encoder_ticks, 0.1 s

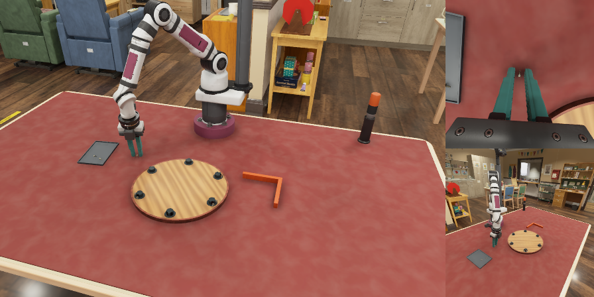R joints 33 43 111 -23 39 -46, 276 -213 13, -17 -4 -98, -25 97 0, 16. Camera 1225 368 724, -81 -22 -54, -27 96 1
2420,2535,3310,1782,2496,1527,16

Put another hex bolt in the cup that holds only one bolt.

2403,2548,3283,1744,2546,1547,16
